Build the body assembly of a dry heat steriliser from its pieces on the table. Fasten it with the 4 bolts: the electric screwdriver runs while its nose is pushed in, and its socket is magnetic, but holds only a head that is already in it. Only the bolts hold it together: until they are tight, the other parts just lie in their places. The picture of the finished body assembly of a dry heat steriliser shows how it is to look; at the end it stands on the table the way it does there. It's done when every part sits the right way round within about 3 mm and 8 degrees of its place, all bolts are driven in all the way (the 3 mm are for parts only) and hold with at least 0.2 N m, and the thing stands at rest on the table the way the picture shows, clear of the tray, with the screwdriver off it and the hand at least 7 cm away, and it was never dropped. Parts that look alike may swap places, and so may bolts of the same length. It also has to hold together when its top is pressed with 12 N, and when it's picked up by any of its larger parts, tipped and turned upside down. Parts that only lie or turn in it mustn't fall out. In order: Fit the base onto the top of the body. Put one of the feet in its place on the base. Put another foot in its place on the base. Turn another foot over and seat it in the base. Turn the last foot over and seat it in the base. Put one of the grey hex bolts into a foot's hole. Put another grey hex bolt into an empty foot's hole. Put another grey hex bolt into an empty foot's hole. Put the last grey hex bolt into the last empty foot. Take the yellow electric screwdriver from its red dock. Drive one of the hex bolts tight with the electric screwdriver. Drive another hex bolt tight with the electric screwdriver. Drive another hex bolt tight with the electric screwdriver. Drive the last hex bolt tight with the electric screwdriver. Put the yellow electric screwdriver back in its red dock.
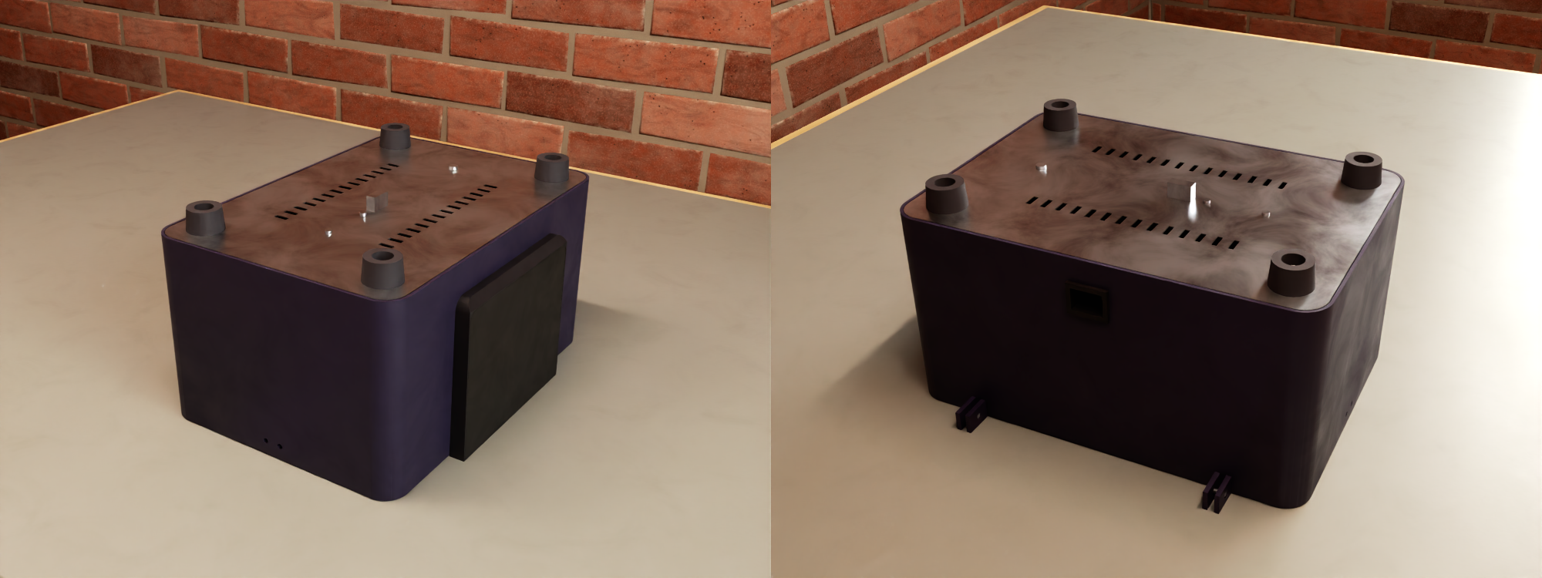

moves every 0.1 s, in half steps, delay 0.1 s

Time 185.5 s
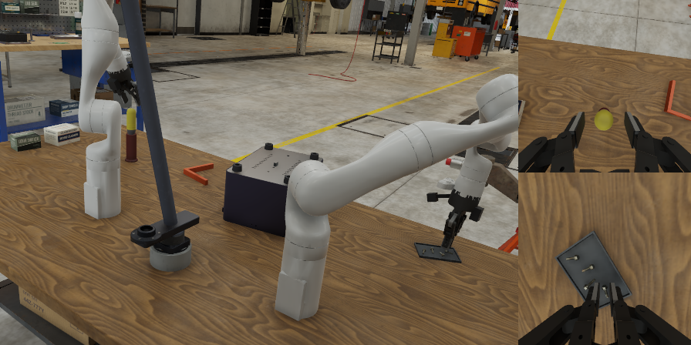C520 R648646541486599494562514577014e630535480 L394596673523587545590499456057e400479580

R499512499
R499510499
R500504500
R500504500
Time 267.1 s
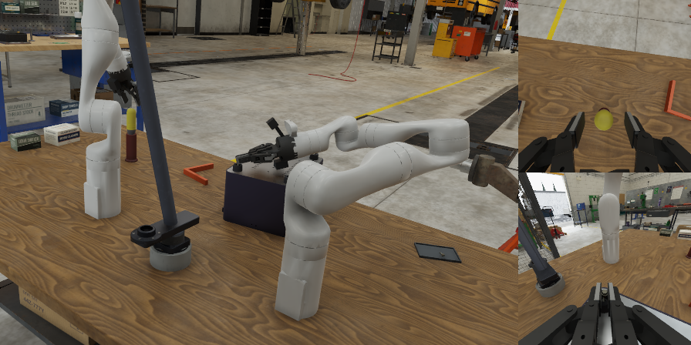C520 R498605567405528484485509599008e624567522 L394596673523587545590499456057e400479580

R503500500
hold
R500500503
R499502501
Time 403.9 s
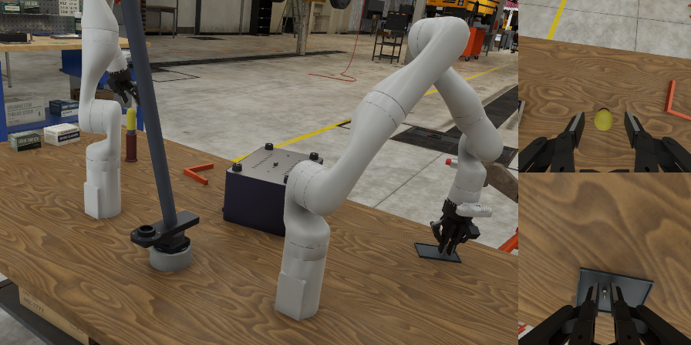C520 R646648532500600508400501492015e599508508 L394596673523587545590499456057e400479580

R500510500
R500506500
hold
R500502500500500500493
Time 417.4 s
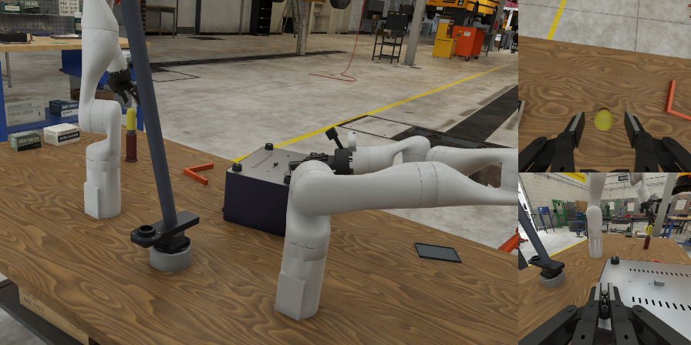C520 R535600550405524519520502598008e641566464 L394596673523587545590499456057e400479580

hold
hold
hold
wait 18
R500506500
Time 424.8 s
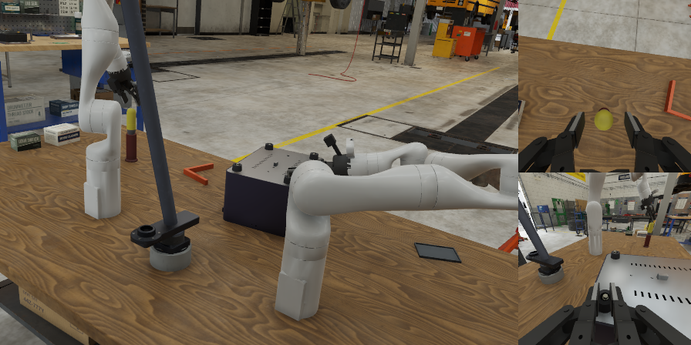C520 R535605550405524519520501598014e642569465 L394596673523587545590499456057e400479580

hold
hold
hold
hold
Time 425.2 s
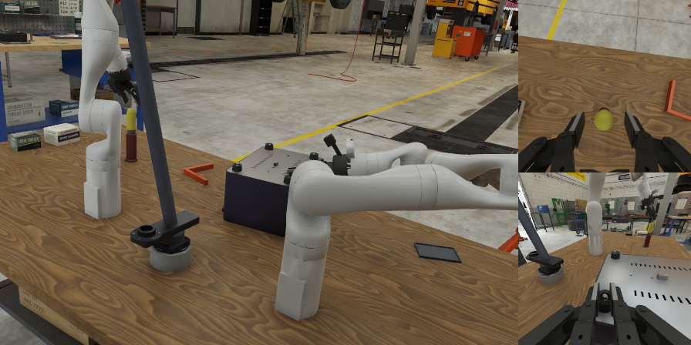C520 R535605550405524519520501598014e642569465 L394596673523587545590499456057e400479580

hold
hold
hold
hold
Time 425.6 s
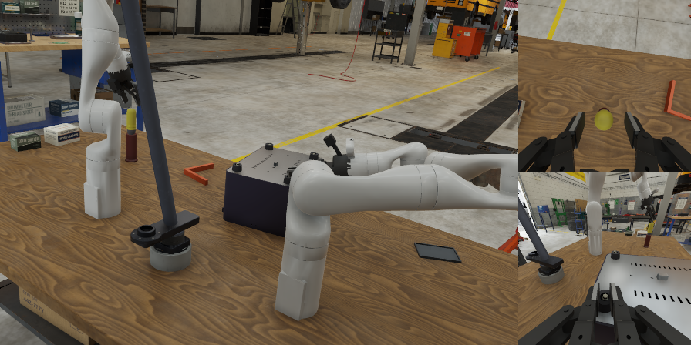C520 R535605550405524519520501598014e642569465 L394596673523587545590499456057e400479580

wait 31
R500498500
R501494501
R501486501
R500476500
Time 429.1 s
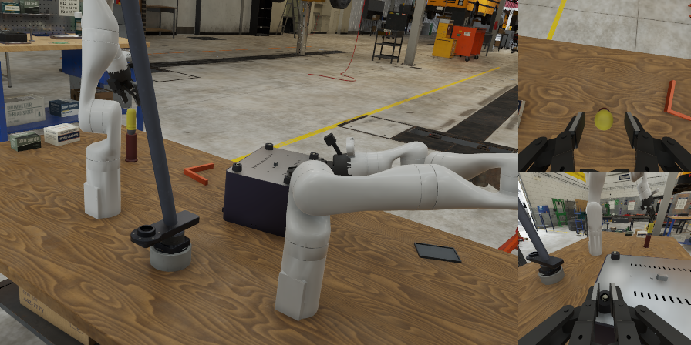C520 R535604550405524519520501598014e641568465 L394596673523587545590499456057e400479580

R499470499500498497500
R494468500500498494500
R488470505502498489526
R479476508503498481500
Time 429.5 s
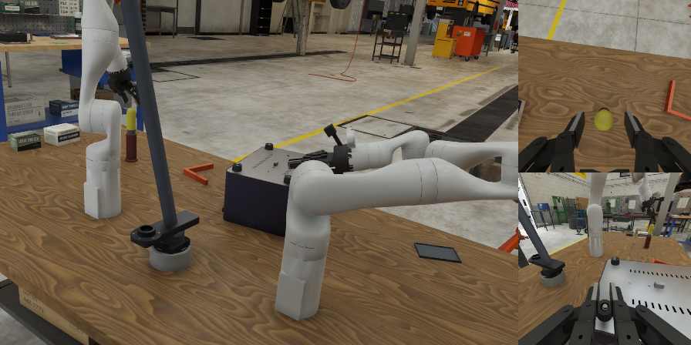C520 R534598551406528518518500598014e640560466 L394596673523587545590499456057e400479580

R474486512504498474500
R467494511505496470500
R465500512505496467500
R464500514505494464500
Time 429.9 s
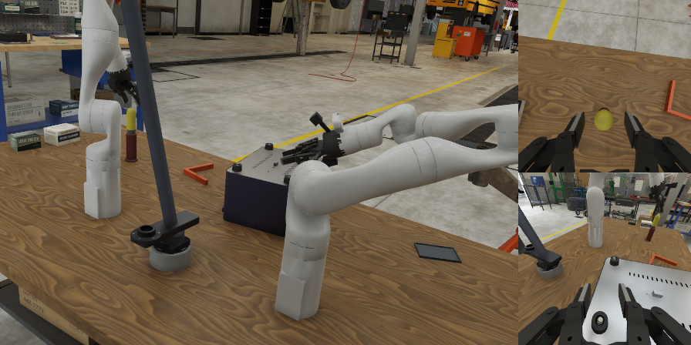C520 R527596553413547516515494599040e633540473 L394596673523587545590499456057e400479580

R464500514506494463500
R464500514506492463500
R465502515503492463500
R465502515502492464500
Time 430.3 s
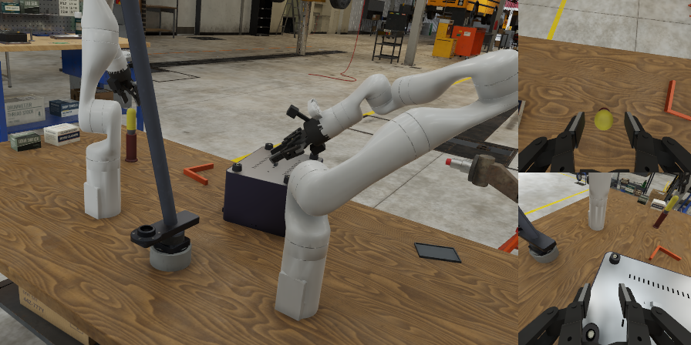C520 R519596556428568514507488599040e618517483 L394596673523587545590499456057e400479580

R464502514502492464500
R467500513502490464500
R467498513502490464500
R467500513502490464500
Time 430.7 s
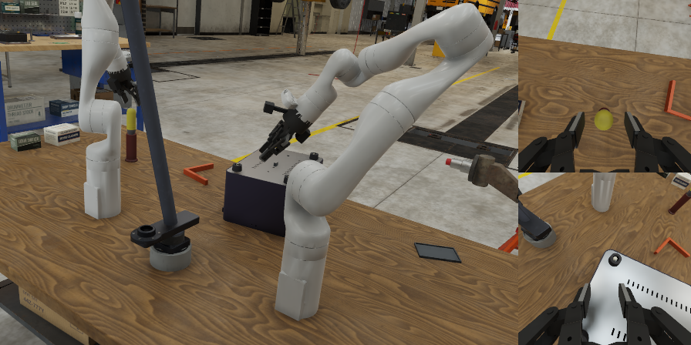C520 R512597559447584510496486599040e598500492 L394596673522587545590499456057e400479580

R464500514501488463500
R465500515501488463500
R465498515501488463500
R465498515499488465500
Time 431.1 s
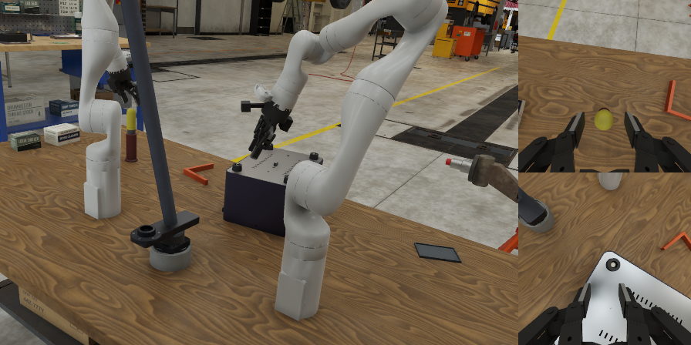C520 R505597562469595506484489598040e576491501 L394596673522587545590499456057e400479580

R467498513496488465500
R468500512498490466500
R469506510498490469500
R478518510497492476500
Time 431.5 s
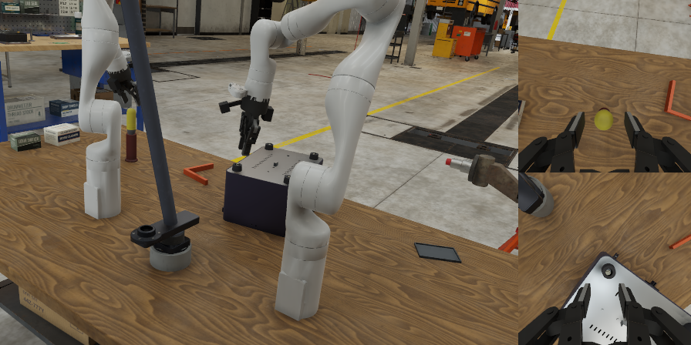C520 R498597565492600502475496597040e559491513 L394596673522587545590499456057e400479580

R486526507498494485500
R492530503499496492500
R494526500
R499520499
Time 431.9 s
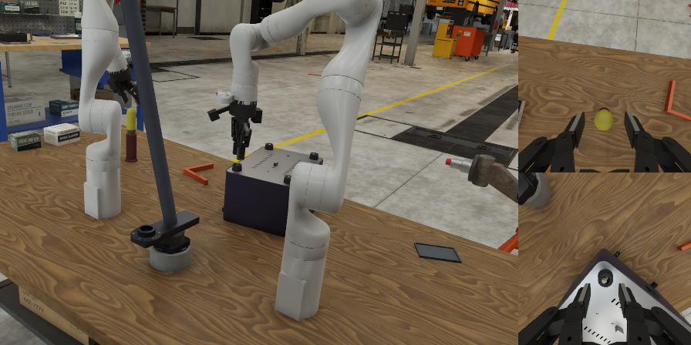C520 R495603566500600500472500596040e554494520 L394596673523587545590499456057e400479580

R500510500500500500500
hold
hold
hold
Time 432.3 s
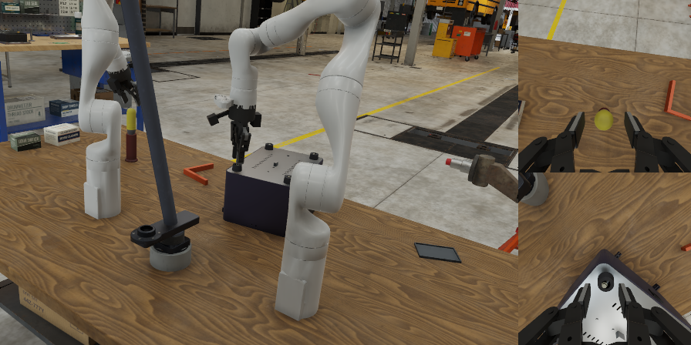C520 R495604566500600500472500596041e554494521 L394596673523587545590499456057e400479580

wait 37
R500504500
R501508499
R501516499
R500520500
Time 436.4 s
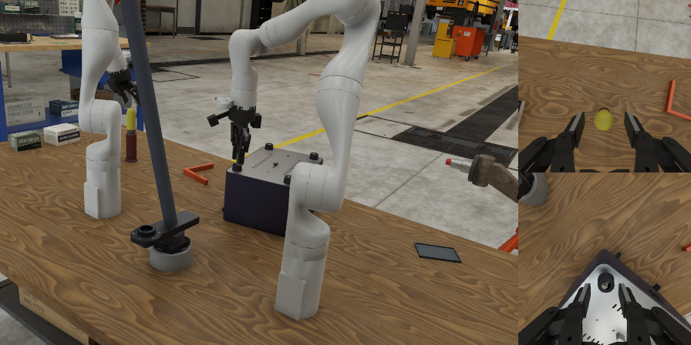C520 R496606566500600500472500596040e554494521 L394596673523587545590499456057e400479580

R500522500
R500518500
R500514500
R500508500
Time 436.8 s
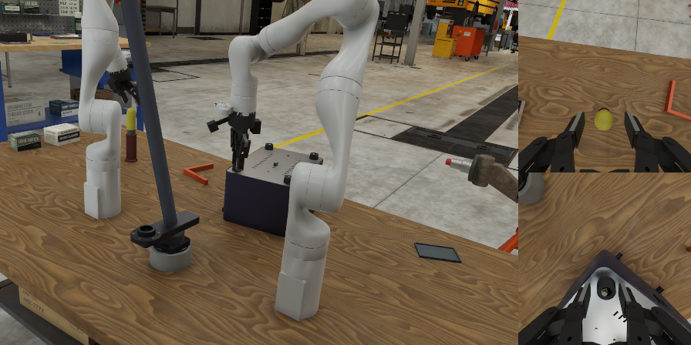C520 R496610566500600500472500596041e554496523 L394596673523587545590499456057e400479580

hold
hold
R499500501500500500485
hold
R500500500
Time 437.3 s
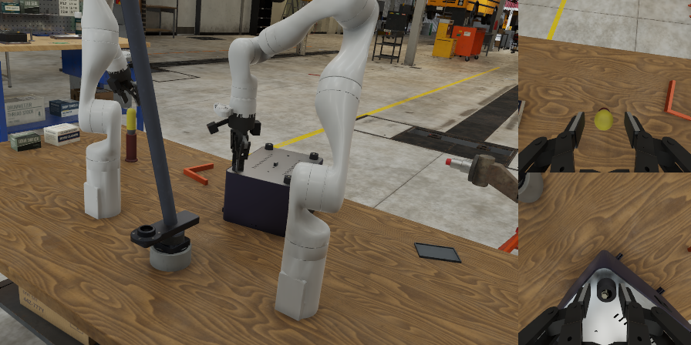C520 R496610566500600500472500596040e553496523 L394596673523587545590499456057e400479580

hold
hold
hold
hold
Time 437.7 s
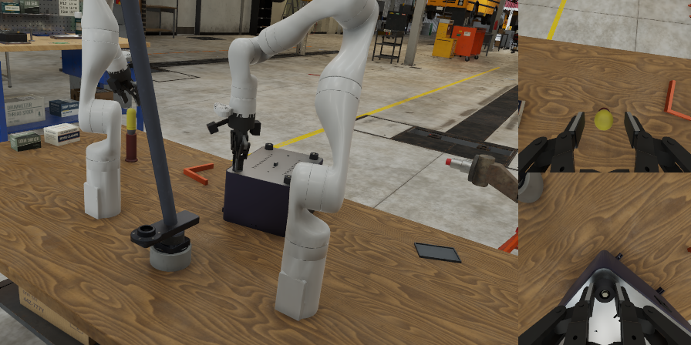C520 R496610566500600500472500596028e553496523 L394596673523587545590499456057e400479580

hold
hold
hold
hold
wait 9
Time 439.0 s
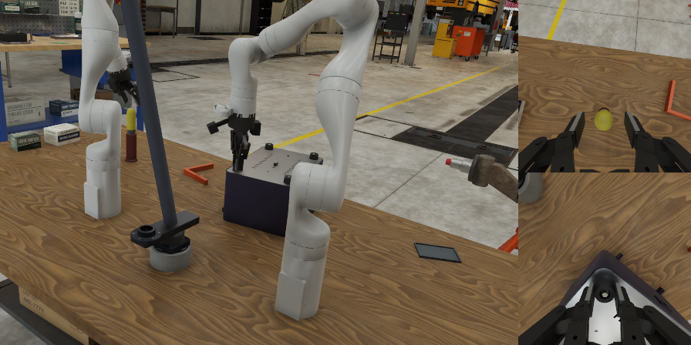C520 R496610566500600500472500596028e553496523 L394596673523587545590499456057e400479580

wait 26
L500502500
L500506500
L499514499
L497524500
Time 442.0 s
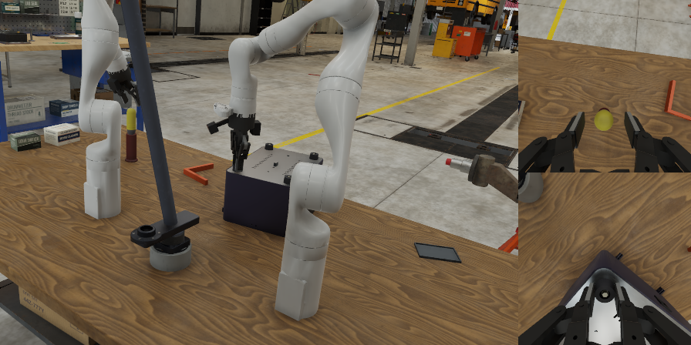C520 R496610566500600500472500596028e553496523 L394597673523587545590499456057e399479581

L499532501
L499536501
L497536500
L499536499
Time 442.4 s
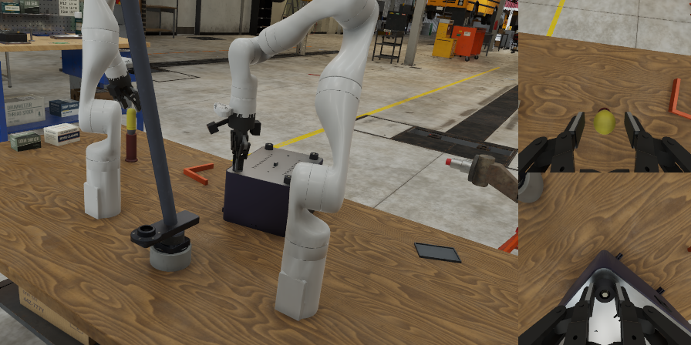C520 R496610566500600500472500596028e553496523 L393603674523587545590499456057e398480587

L500530500
L500526500
L501522499
L500516500
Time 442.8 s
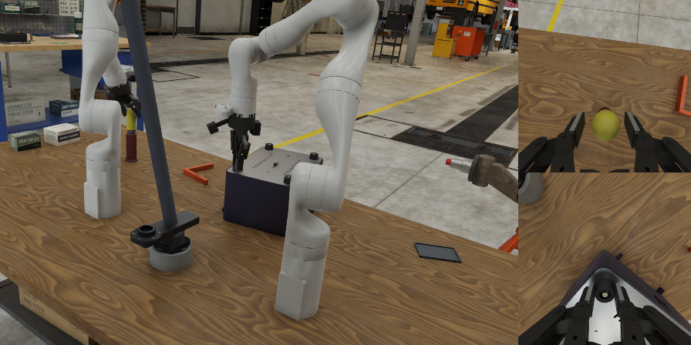C520 R496610566500600500472500596028e553496523 L393610673523587544590499456057e396481591

hold
L500504500
hold
hold
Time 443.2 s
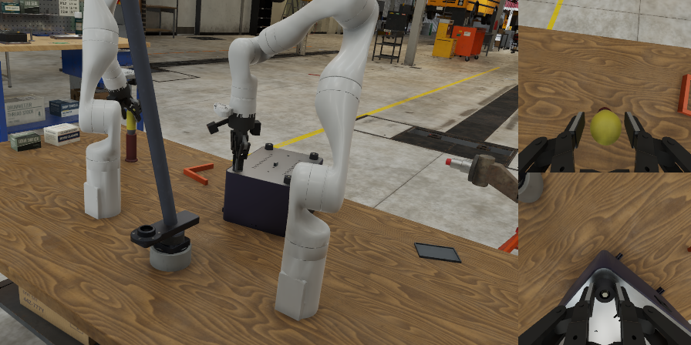C520 R496610566500600500472500596028e553496523 L393611673523587545590499456057e396482592

L500500500500500500460
L500500500500500500460
L500500500500500500460
hold
L500500500500500500460
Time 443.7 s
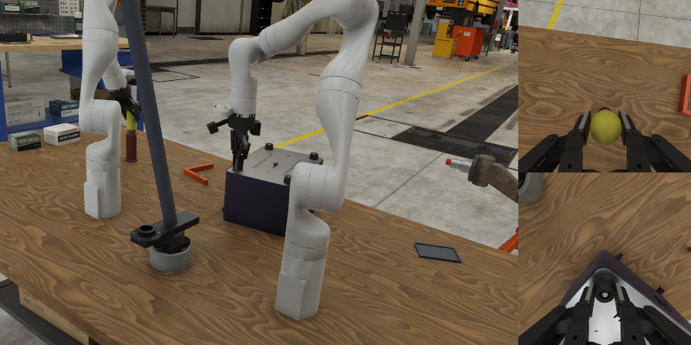C520 R496610566500600500472500596028e553496523 L394611673523587545590499456034e396482592

hold
hold
hold
hold
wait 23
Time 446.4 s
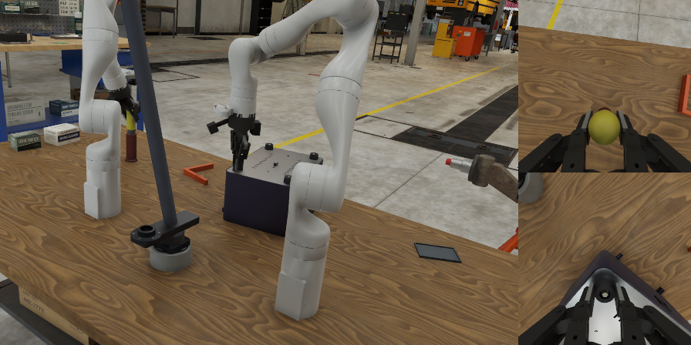C520 R496610566500600500472500596028e553496523 L393611673523587545590499456034e396482592

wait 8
R500500500500500500513 L500498500
L500494500
L500486500
R500494500 L499470501
R500488500 L501454501
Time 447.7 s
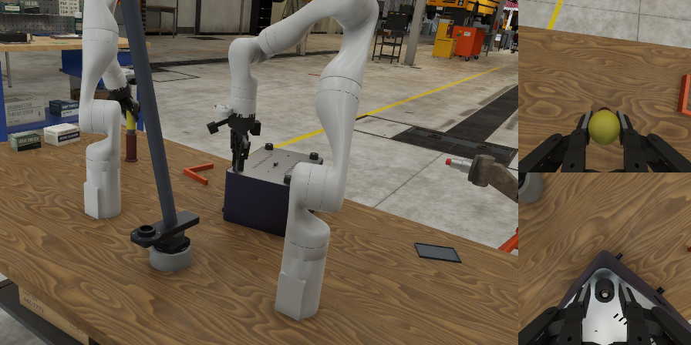C520 R496610566500600500472500596041e553496523 L393610673523587545590499456034e397481590

R500478500 L500440500
R503470500 L501432499
R508460497 L499428501
R519458490500502500500 L499428501
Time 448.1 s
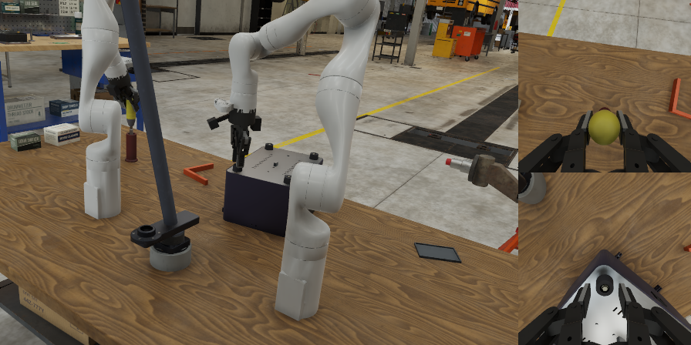C520 R496605566499600500472500596041e554493520 L393598673523587545590499456034e399479580

R540464485 L500428500
R560474478500504500500 L508430497
R580480472 L524438494
R593484465499504499500 L539450489
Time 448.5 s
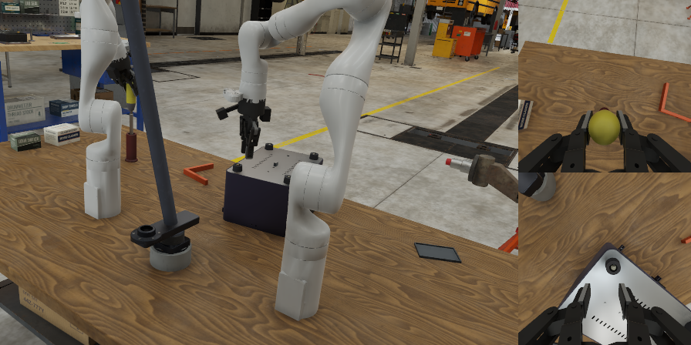C520 R506598562500600501474499596041e560488507 L394583673523587545590499456034e401477571

R603488463499506499500 L558462479
R602490460497506500500e533480417 L575470470
R601488461499506501500 L589480466
R598488461499506499500 L593486465
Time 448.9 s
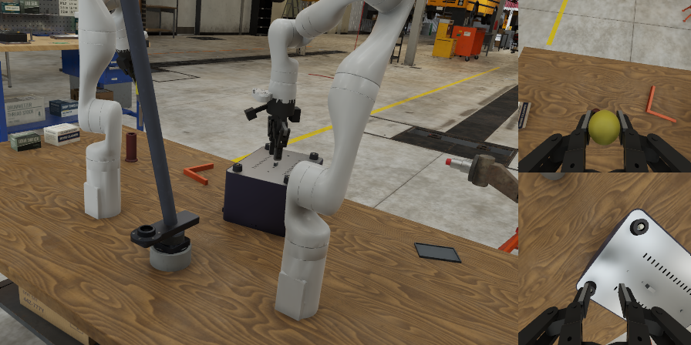C520 R526595554500600501477499597041e566483489 L407576668523587544590499456034e400477559

R595488462499506499500 L593486465500502500500
R595488462497506500500 L591484466
R597488463499506501500 L591484466
R596490464500506500500e498494445 L591486466
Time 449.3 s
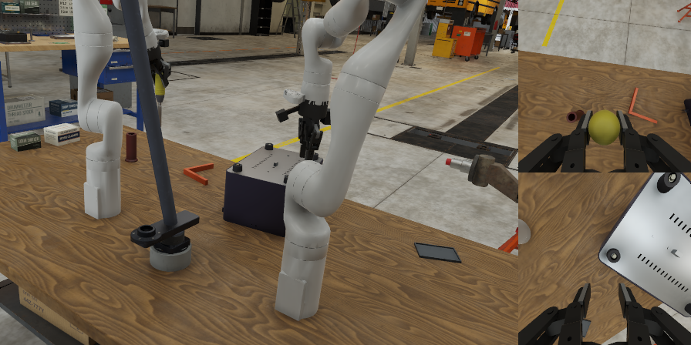C520 R546592546499600501481499598041e564480473 L427573661523587544590499456034e399477551

R594490466499506499500 L589488466
R591490466499506499500 L589488466
R591490466499506499500 L589488466
R591488466499506499500 L591486466
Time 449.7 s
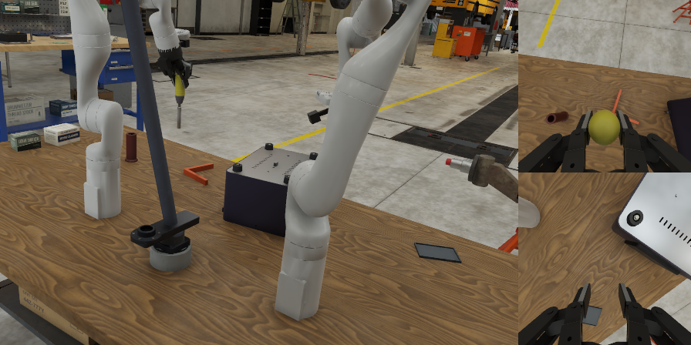C520 R566590538499600501485499599041e564480464 L445571653523587544590499456034e397477549

R594488466499506499500 L590488468
R594490463499506499500 L592490469
R594490463500506500500 L590490468499502499500
R600490463500506500500 L593488465
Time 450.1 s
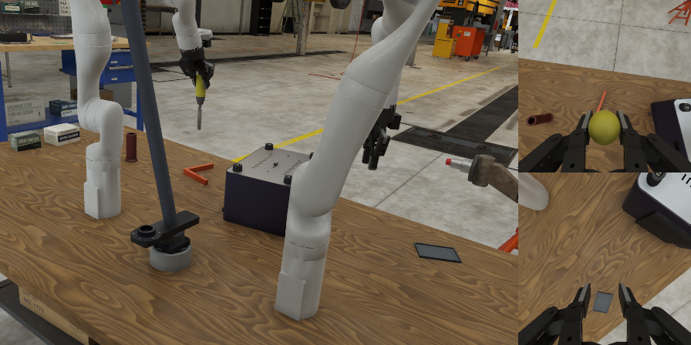C520 R585588531500600501489499599041e567481458 L464569646523587544590499456034e398477554

R604490461499506499500 L595486462
R600488463499506499500 L600486463
R594488466499506499500 L598488464
R579490471 L600490466
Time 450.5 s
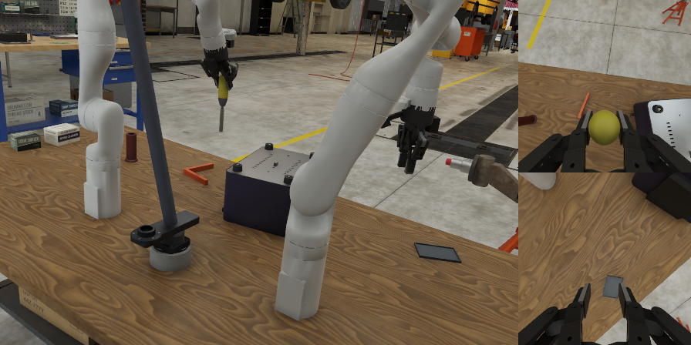C520 R606585523500600501493499600041e575484453 L484566639523587544589499455034e403477564

R564492476500504500500 L600490466
R541494483 L596488464
R523498489499502499500 L594488463
R508498497 L589492466501502499500
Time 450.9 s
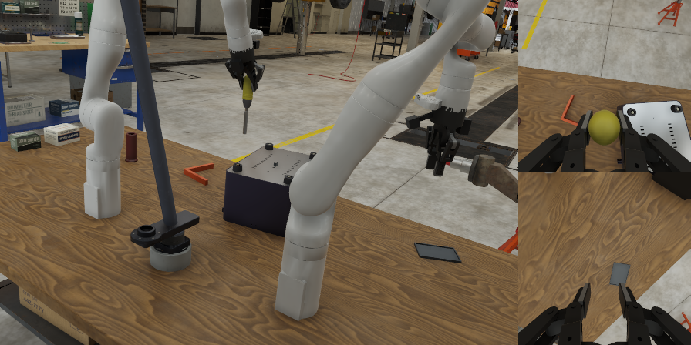C520 R618583518499600501495499600041e580487451 L504564631523587544589499455034e414478575

L579500471
L560504478
L541508483
L522510490
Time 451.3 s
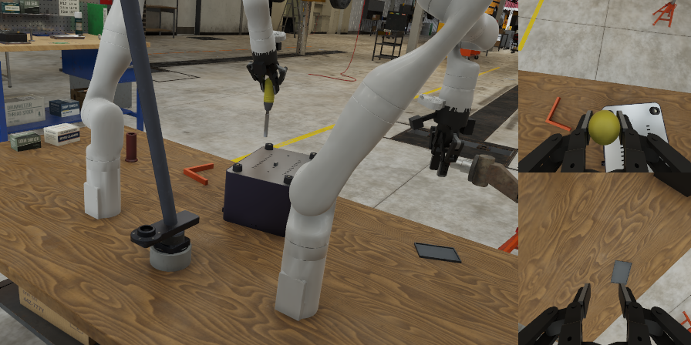C520 R619583518500600500496500600041e580487452 L519564625523587544589499455034e424481580

L510508495
hold
hold
L499498501
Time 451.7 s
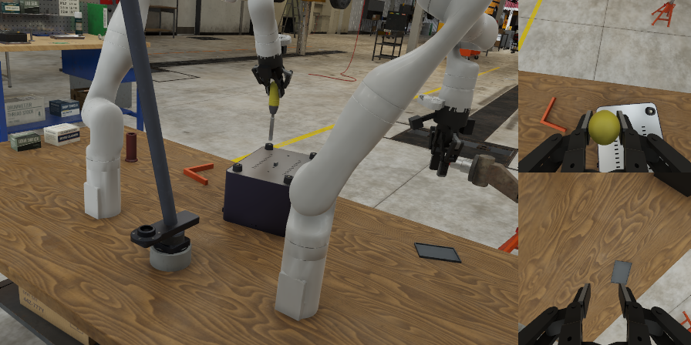C520 R619583518500600500495500600041e580486452 L522566624524587544589499454034e425481580

hold
hold
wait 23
L499502499
L499506499
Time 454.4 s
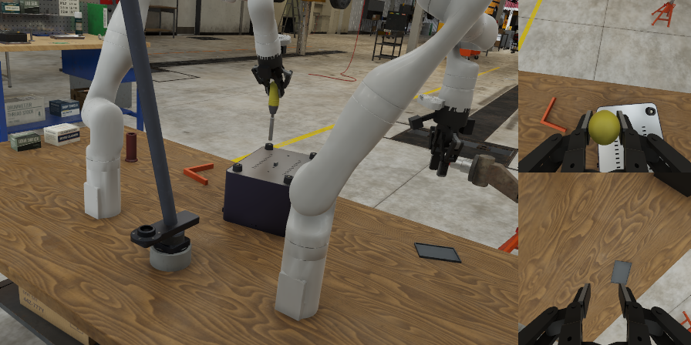C520 R619583518500600500495500600041e580486452 L521566625524587544589499454034e425481580

L499510499
L499512499
L499512499
L500508500
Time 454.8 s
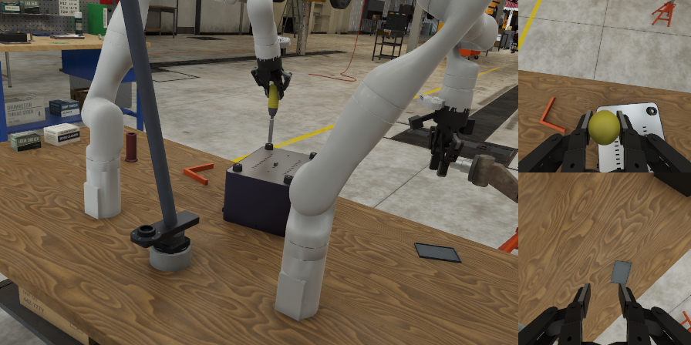C520 R619583518500600500495500600041e580486452 L521568624524587544589499454034e426481581

L500504500
hold
hold
L499502501
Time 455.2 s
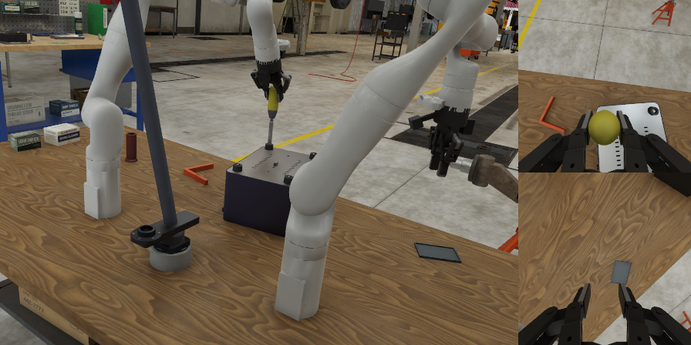C520 R619583518500600500495500600041e580486452 L521569624524587544589499454034e426481581

hold
hold
hold
L499504499
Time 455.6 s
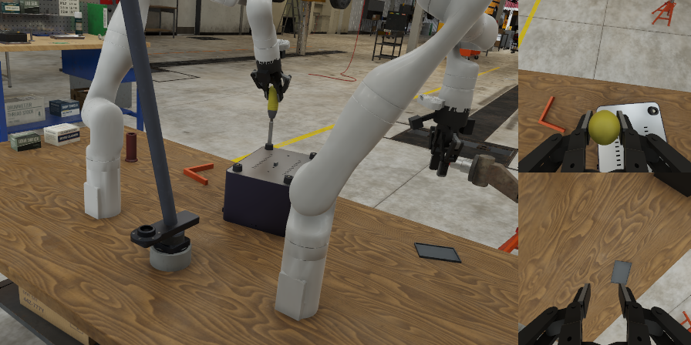C520 R619583518500600500495500600041e580486452 L521570624524587544589498454034e425481581

hold
hold
L500506500
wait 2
L500506503
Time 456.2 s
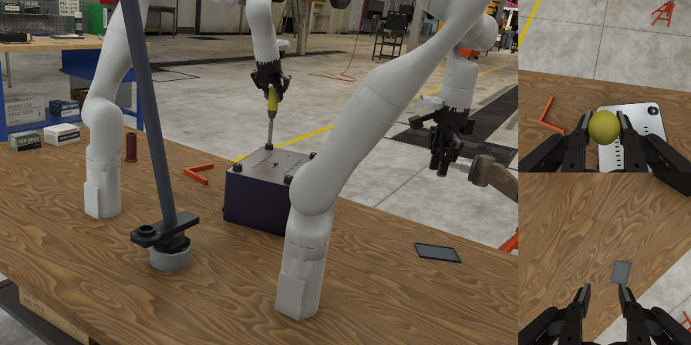C520 R619583518500600500495500600041e580486452 L521570624524586544589498454034e425481580

L500508503
hold
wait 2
L499508501
hold
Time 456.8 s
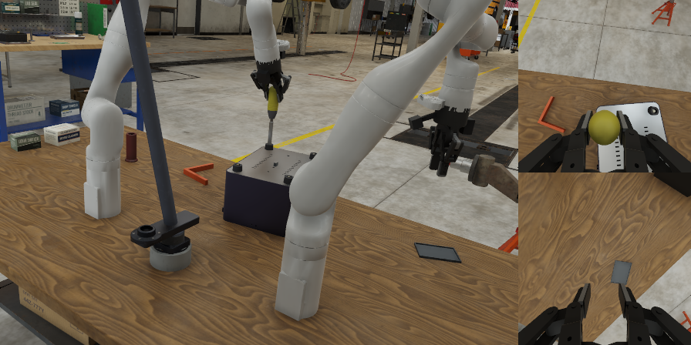C520 R619583518500600500495500600041e580486452 L521570624524587544589498454034e426481581

hold
L500508503
hold
L499510501
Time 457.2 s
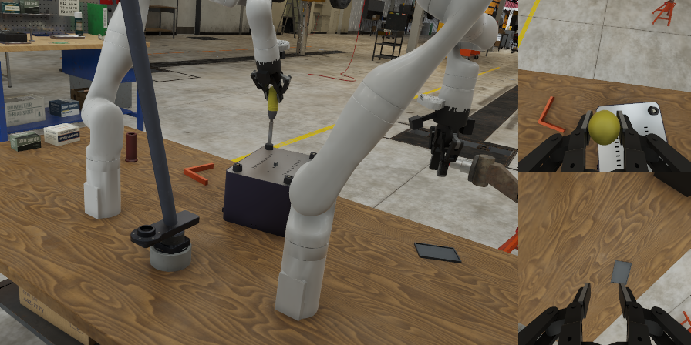C520 R619583518500600500495500600041e580486452 L521570624524587543589498454034e426481581

hold
hold
L497510503
hold
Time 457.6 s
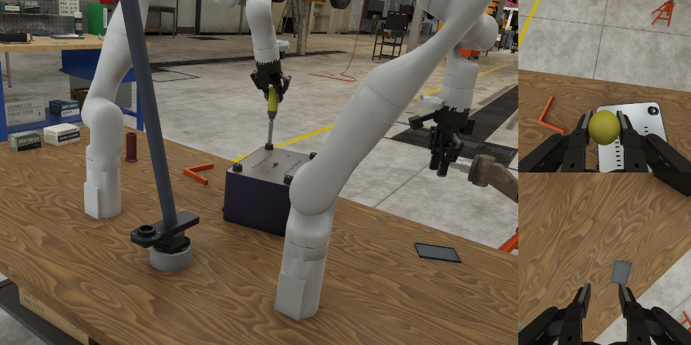C520 R619583518500600500495500600041e580486452 L521570624524587544589498454034e425481581

L499512504
hold
hold
hold
